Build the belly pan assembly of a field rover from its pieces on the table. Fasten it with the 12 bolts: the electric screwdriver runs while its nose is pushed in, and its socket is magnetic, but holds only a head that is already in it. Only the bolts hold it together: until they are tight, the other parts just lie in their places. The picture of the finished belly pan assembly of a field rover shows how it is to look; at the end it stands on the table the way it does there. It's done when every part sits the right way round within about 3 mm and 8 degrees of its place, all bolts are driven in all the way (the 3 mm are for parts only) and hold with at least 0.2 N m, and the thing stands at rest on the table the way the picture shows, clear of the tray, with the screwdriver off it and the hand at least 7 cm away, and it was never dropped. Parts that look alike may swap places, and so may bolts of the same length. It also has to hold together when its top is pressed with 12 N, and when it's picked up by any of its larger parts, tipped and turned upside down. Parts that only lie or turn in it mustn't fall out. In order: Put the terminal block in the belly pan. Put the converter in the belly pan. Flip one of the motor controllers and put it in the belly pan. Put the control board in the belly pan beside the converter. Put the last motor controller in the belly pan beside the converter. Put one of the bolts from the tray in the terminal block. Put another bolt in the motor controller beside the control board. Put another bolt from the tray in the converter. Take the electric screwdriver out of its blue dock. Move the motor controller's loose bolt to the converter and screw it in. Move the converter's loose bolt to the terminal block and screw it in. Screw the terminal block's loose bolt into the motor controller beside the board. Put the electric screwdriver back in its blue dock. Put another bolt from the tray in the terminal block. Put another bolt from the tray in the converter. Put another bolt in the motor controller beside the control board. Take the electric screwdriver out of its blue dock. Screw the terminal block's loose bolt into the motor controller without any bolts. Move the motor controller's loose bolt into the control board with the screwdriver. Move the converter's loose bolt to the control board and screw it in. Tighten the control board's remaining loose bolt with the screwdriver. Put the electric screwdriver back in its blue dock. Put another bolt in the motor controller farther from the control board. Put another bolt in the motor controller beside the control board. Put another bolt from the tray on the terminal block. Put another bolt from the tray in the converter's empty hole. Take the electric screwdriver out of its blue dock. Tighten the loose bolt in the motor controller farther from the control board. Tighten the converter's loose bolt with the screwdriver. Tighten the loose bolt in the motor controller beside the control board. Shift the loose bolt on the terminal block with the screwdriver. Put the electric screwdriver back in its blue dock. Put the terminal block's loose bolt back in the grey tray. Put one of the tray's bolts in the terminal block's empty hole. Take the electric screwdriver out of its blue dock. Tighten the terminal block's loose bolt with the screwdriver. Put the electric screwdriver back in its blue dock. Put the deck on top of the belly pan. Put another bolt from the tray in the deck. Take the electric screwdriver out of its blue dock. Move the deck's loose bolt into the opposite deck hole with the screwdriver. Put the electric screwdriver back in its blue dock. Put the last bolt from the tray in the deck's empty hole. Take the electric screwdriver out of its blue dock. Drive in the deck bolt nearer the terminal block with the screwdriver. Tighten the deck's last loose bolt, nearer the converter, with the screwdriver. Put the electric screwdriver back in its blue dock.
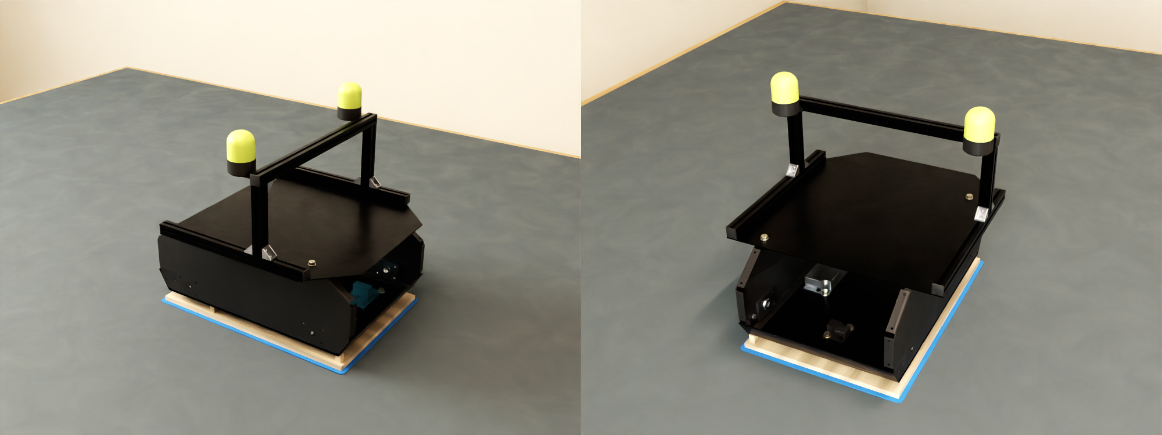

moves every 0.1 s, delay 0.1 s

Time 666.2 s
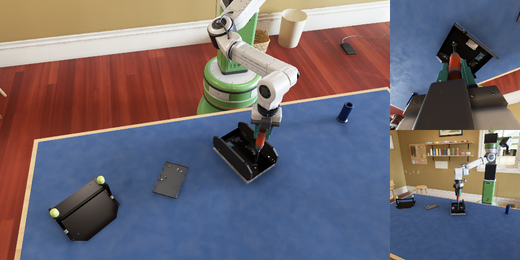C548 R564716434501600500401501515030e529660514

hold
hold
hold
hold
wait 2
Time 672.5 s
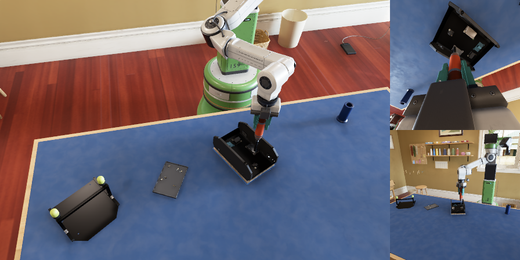C548 R564717447500600501401500515030e523664522

hold
hold
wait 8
R499499500
R495502497
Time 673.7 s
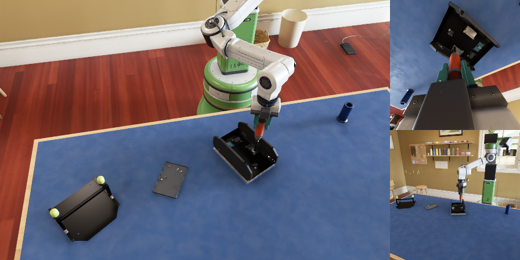C548 R564717447500600501401500515030e523664522

R492506494e500498500
R494507496
R498506498
R501505500
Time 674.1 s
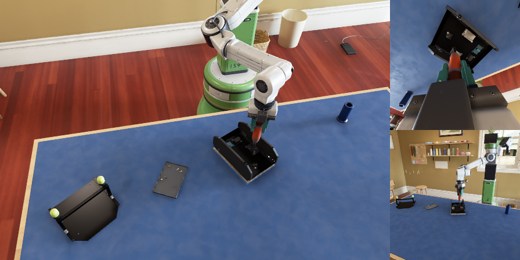C548 R562719445500600501401500515030e523664521

R501503500
hold
hold
hold
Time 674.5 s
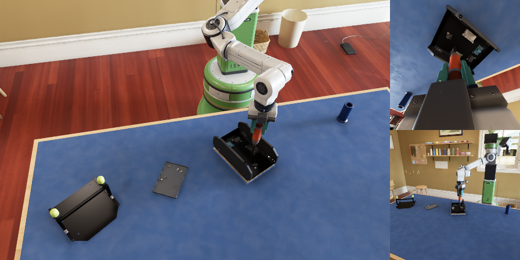C548 R562721445500600501401500515030e524665521

hold
R500500500
hold
hold
hold
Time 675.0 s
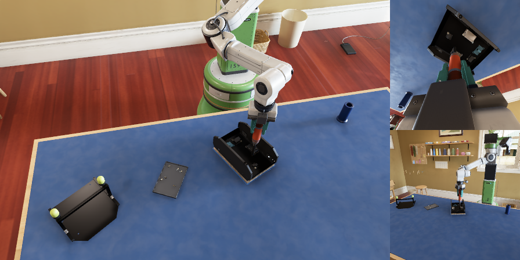C548 R562721445500600501401500515030e524665521

hold
hold
hold
hold
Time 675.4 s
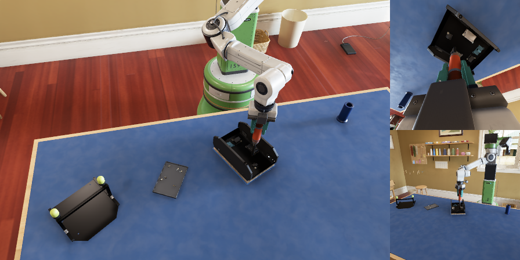C548 R562721445500600501401500515030e524665521

hold
hold
hold
hold
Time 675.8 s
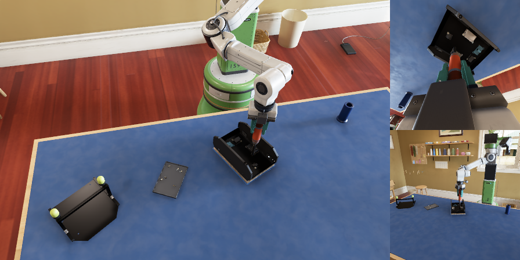C548 R562721445500600501401500515030e524665521

hold
hold
R500497501
R500493501499500499500
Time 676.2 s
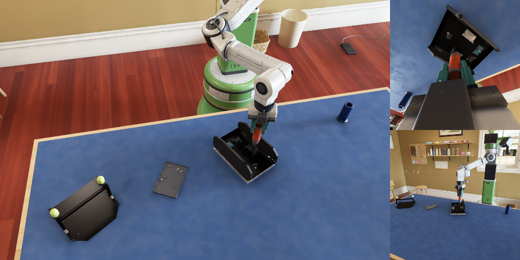C548 R562721445500600501401500515030e524665521

R501491502
R503492503
R505496503
R506500503
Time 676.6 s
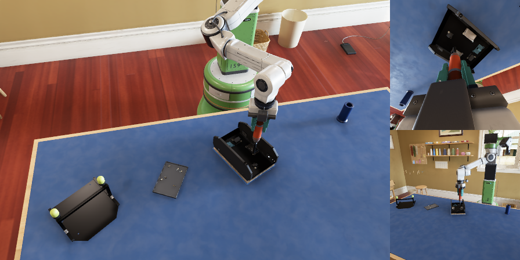C548 R563719446501600500401501515030e523664522

R505503503
R502503501
R500501500
R500500500
